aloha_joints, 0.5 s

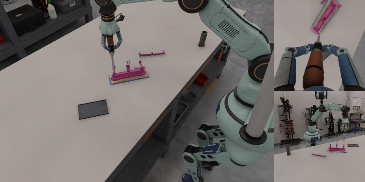R joints -18 41 54 -5 75 -131, 602 183 253, 2 -2 -100, -86 51 -3, 22, tips 0 -26 145, 14 6 143, -14 7 143. Torso joints 253. Base. Camera -13 787 836, 42 -55 -73, -80 -60 -1
[-0.308, 0.720, 0.941, -0.080, 1.318, -2.287, 0.15, 0.000, -0.026, 0.145, 0.014, 0.006, 0.143, -0.014, 0.007, 0.143, 0.253, 0.000, 0.000, 0.000]

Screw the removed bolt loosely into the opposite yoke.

[-0.312, 0.719, 0.919, -0.080, 1.342, -2.285, 0.05, 0.000, 0.004, 0.128, -0.009, -0.013, 0.124, 0.007, -0.011, 0.126, 0.253, 0.000, 0.000, 0.000]
